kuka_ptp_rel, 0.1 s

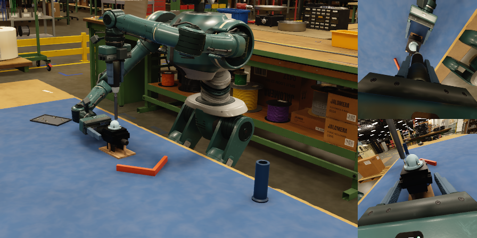R joints 37 26 -58 75 -47 54 -97, 456 26 817, -6 99 -13, 100 6 0, 84. L joints 99 22 -84 95 -81 98 -5, 439 45 1019, 0 0 -100, -98 -18 0, 34. Torso joints 357. Base. Camera 1268 1432 1377, -60 -74 -30, -78 62 2

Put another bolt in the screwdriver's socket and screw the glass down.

R: PTP_REL {A1 0.03, A2 -0.13, A3 -0.08, A4 0.03, A5 -0.08, A6 -0.16, A7 0.09}
L: GRIP(0.2)
